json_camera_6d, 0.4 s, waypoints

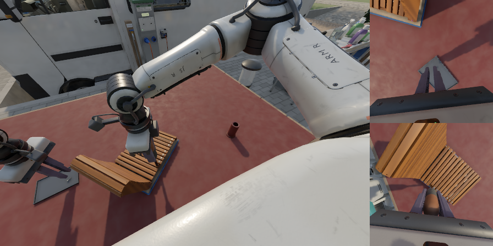R -118 109 442, 0 64 77, -13 -76 64, 33. L -475 197 489, -1 62 78, 0 78 -62, 13. Base. Head -25 50. Camera 555, 0 -64 -77
{"right": {"position": [-0.118, 0.109, 0.442], "rotation": [-0.992, 0.098, -0.084, -0.129, -0.760, 0.637], "gripper": 0.033}, "left": {"position": [-0.475, 0.197, 0.489], "rotation": [1.000, 0.005, 0.003, -0.002, 0.784, -0.620], "gripper": 0.013}, "base": [0.000, 0.000, 0.000], "head": [-0.438, 0.872]}

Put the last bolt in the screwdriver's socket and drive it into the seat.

{"right": {"position": [-0.117, 0.112, 0.446], "rotation": [-0.992, 0.099, -0.084, -0.129, -0.758, 0.639], "gripper": 0.000}, "left": {"position": [-0.469, 0.196, 0.493], "rotation": [0.857, 0.410, -0.312, -0.515, 0.678, -0.525], "gripper": 0.010}, "base": [0.000, 0.000, 0.000], "head": [-0.437, 0.872]}
